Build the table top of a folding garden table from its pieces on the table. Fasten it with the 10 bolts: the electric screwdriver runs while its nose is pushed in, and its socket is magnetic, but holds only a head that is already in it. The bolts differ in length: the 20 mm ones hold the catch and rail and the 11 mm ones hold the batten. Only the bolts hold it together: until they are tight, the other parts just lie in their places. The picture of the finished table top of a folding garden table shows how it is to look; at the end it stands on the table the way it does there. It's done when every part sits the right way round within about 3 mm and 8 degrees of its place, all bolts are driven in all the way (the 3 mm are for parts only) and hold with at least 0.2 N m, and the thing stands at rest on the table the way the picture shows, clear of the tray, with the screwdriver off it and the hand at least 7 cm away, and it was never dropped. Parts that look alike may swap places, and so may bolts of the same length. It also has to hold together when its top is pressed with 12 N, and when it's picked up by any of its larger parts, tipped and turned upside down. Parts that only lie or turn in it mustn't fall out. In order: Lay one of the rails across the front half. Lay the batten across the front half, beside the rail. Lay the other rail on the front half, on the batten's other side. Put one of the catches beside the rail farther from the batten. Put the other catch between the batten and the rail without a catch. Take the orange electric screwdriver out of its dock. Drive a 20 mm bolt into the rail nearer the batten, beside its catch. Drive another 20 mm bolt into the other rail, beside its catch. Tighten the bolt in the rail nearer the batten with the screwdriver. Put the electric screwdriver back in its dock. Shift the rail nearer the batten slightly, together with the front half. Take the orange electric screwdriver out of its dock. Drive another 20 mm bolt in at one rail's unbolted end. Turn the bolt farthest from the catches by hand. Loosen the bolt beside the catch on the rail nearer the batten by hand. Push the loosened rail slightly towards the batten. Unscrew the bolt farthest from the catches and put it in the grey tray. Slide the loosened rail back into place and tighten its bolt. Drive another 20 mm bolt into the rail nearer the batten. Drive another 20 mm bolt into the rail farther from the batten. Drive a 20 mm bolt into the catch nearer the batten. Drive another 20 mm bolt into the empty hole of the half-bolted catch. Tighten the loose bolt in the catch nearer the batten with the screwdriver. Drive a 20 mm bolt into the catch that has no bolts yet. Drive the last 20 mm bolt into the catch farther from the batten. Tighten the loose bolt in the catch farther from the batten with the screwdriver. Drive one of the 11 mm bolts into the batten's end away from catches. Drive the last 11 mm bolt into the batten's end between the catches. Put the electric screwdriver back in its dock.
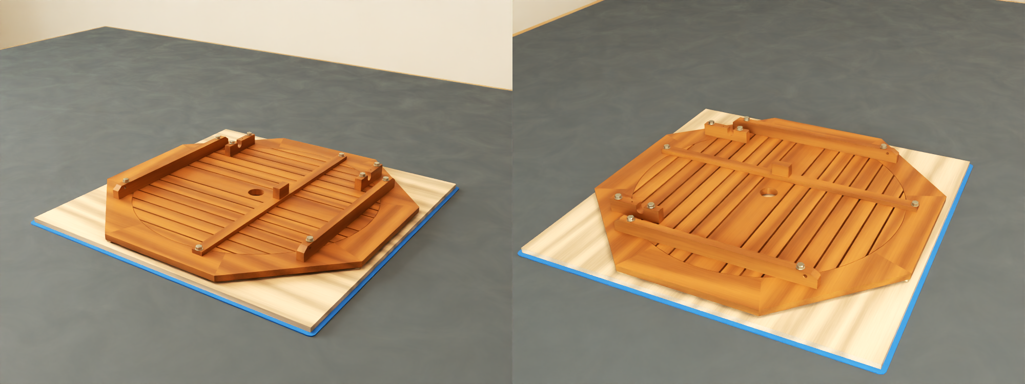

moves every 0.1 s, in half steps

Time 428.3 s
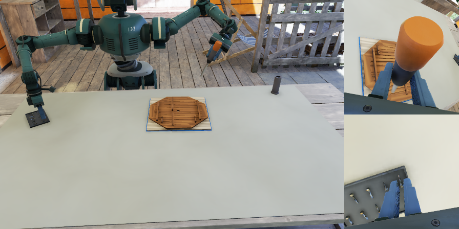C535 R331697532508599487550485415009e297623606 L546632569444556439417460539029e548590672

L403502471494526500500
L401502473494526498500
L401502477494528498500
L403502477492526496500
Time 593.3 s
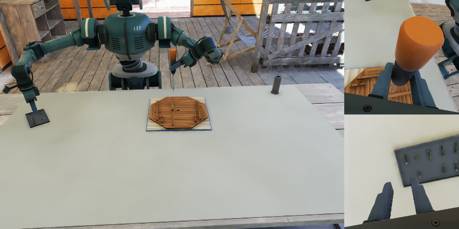C535 R327683527500600500444500583030e310631599 L499637555424561525531499595029e560642605

B500533500
B500533499
B500531499
B500528500
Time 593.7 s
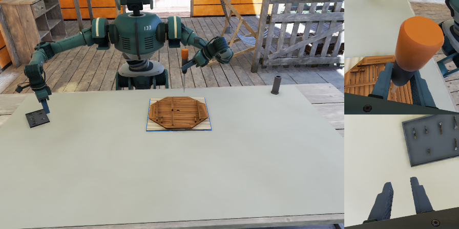C535 R341683528500600500445500583030e324631600 L514637555424560525531499595029e574642606

B500524500
B500519500
B500512500
hold
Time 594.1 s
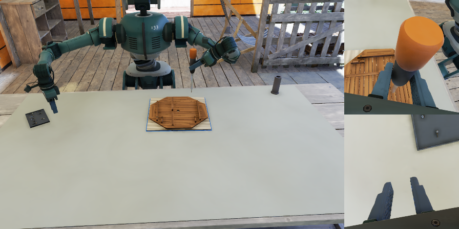C535 R350683528500600500445500583030e333631601 L522637556424560525531499595029e583642606

hold
hold
hold
hold
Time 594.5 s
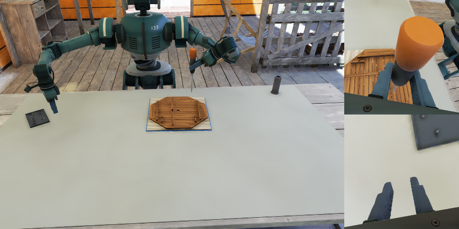C535 R350683528500600500445500583030e333631601 L522637556424560525531499595029e582642606

hold
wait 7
R504500502
R514502505500496498500
R530502509502494496500
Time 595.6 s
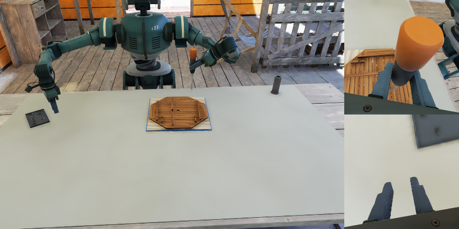C535 R351683528501600500444500583030e333631601 L522637556424560525531499595029e583642606

R551502518502490496500
R571502523502484494500
R583502526504482492500
R589502526504482492500
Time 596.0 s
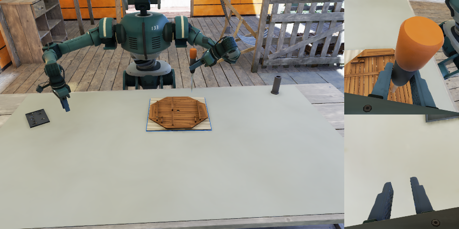C535 R365684533505600502435501576030e334632600 L522637556424560525531499595029e583642606

R589502526504480494500
R589502526504480494500
R589502524504480494500
R589502526504480494500
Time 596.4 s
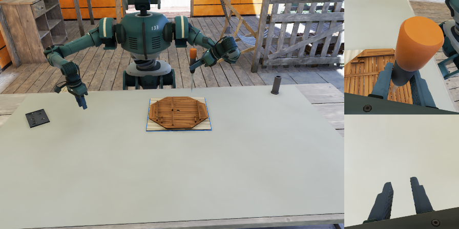C535 R385684538508599506425502566030e337635595 L522637556424560525531499595029e583642606

R589500526504480494500
R589498528504480496500
R589498528504480496500
R587500530502480496500
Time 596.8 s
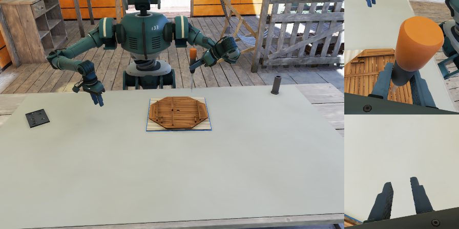C535 R404684544510599510416503554030e344639587 L522637556424560525531499595029e583642606

R587502530502480496500
R587502530502480498500
R587502526502480498500
R587502524502478498500
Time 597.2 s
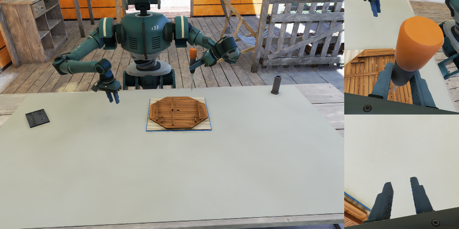C535 R424685551510599513409503540030e354643578 L522637556424560525531499595029e583642606

R587504526502478500500
R587504528502480500500
R587504530502480500500
R587504530500480500500e570486459
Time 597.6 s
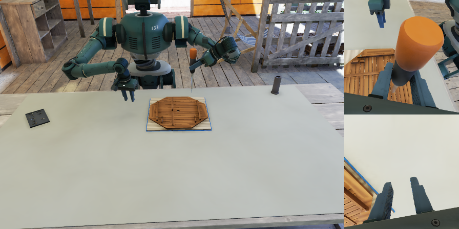C535 R443686557507598516403502525030e370647569 L522637556424560525531499595029e583642606

R585504530500480500500
R583504528500478500500
R583502528500478500500
R583500526500480502500
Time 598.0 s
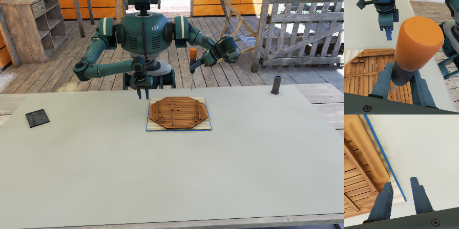C535 R461686563503598517400502509030e387645562 L522637556424560525531499595029e583642606

R577502524498482502500
R563504521498484502500
R543502514498488500500
R526502507500494500500
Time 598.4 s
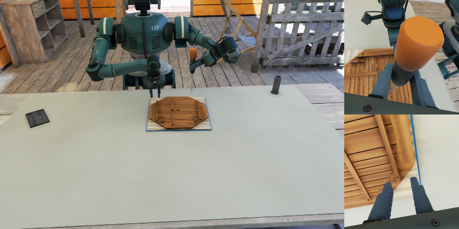C535 R475687567499599516400500497030e402644561 L522637556424560525531499595029e583642606

R510500502500498500500
hold
R500500500
hold
hold
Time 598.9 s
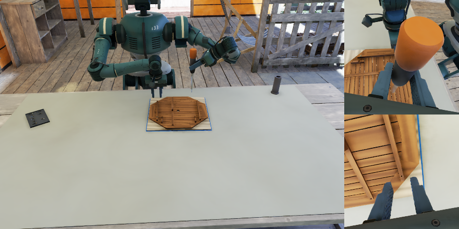C535 R477687567499599516400500496030e403644561 L522637556424560525531499595029e583642606

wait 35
R500500500500500500492
R500504500
R500510498
R500518494
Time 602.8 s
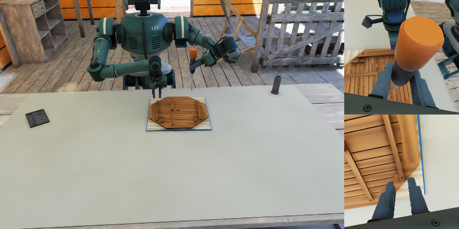C535 R477689567499599516400500496022e403644561 L522637556424560525531499595029e583642606

R500526490
R499530488500500498500
R498532490
R500530494
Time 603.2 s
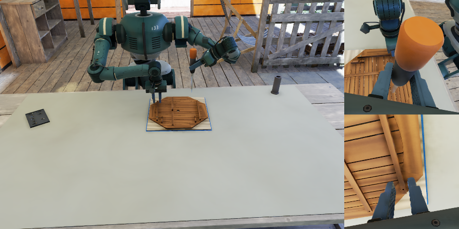C535 R476695565500599517400501496022e403647562 L522637556424560525531499595029e583642606

R500524498
R500516500
R500510500
hold
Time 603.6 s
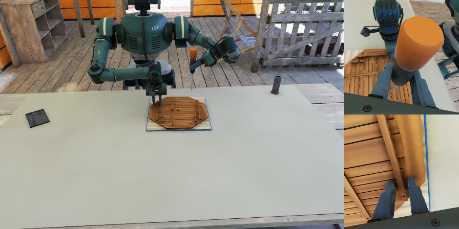C535 R477698565500599517400501496022e403648562 L522637556424560525531499595029e583642606

R500500500500500500478
hold
hold
hold
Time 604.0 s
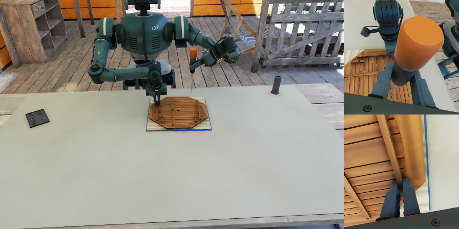C535 R477698565500599517400501496007e403648562 L522637556424560525531499595029e583642606

hold
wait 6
Re499458484
hold
hold
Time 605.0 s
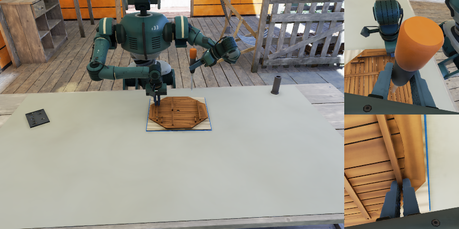C535 R477698565500599517400501496006e402643560 L522637556424560525531499595029e583642606

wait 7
R500498500502500500500
hold
R500496500504500500500
hold
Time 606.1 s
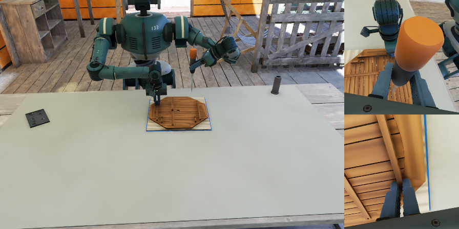C535 R477698565500598517400500496006e402643560 L522637556424560525531499595029e583642606

R502496500502502500500
R504496500
R504496500502504500500
R506496500
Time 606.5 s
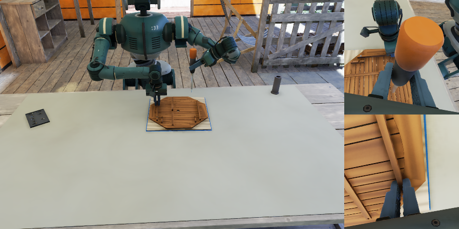C535 R477698565499598518400500497006e403643560 L522637556424560525531499595029e582642606

R508496500502504498500
R500500500500500500500
hold
hold
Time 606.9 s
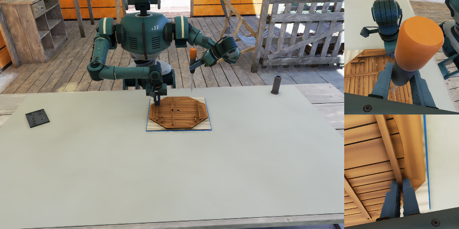C535 R477698565499598518400500497006e403643560 L522637556424560525531499595029e583642606

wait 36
R500498500
R500496500
hold
hold
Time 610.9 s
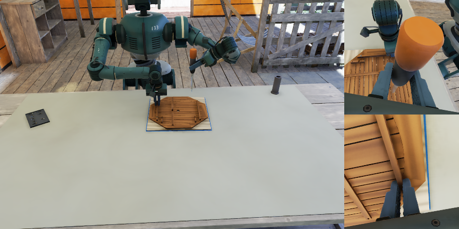C535 R477698565499598518400500497006e403643560 L522637556424560525531499595029e583642606

R500494500
hold
hold
hold
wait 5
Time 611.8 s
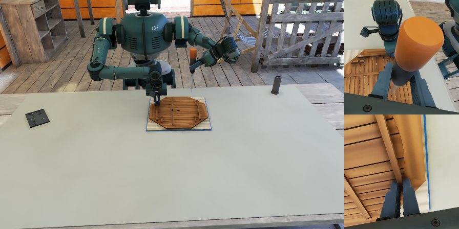C535 R477698565499598518400500497006e403643560 L522637556424560525531499595029e583642606

Re500486496
hold
hold
hold
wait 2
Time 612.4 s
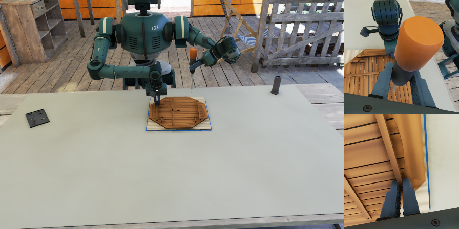C535 R477698565499598518400500497006e403641560 L522637556424560525531499595029e583642606

hold
R500498500
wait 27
R500500500
R500502500
hold
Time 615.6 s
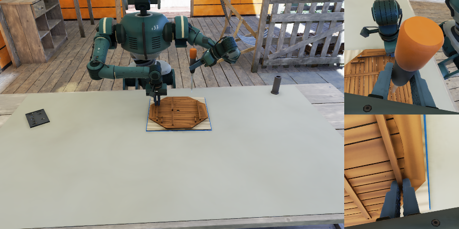C535 R477698565499598518400500497006e403642560 L522637556424560525531499595029e583642606

hold
hold
R500500500500500500514
R500500500500500500512
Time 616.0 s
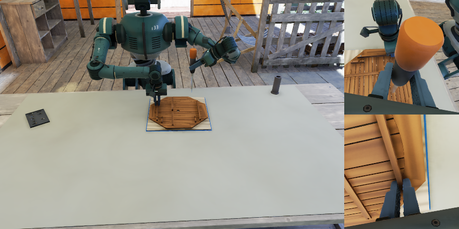C535 R477698565499598518400500497011e403642560 L522637556424560525531499595029e583642606

hold
hold
hold
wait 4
Re500488496
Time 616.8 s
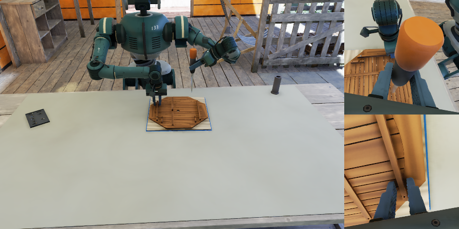C535 R477698565499598518400500497018e403642560 L522637556424560525531499595029e583642606

hold
hold
hold
R500498500
R500490500
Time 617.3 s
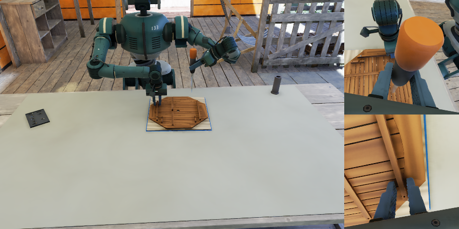C535 R477698565499598518400500497018e403640559 L522637556424560525531499595029e583642606

R500480500500502500500
R500468498498508500500
R500460494498516500506
R501460484496528500500
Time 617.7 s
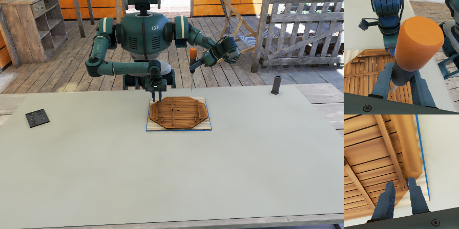C535 R477691564501599517400500506024e402637558 L522637556424560525531499595029e583642606

R499470476496540502500
R500482466496550502500
R502492458494554502500
R502500456494554502500
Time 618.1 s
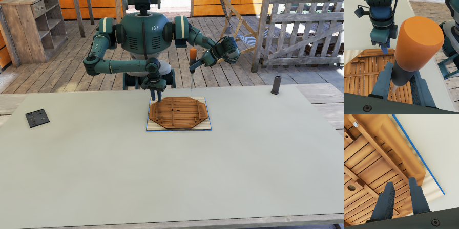C535 R477687556505599512409500542024e400634558 L522637556424560525531499595029e583642606

R502504454494556504500
R502506452494556504500
R504506452494556504500
R504506452494558506500
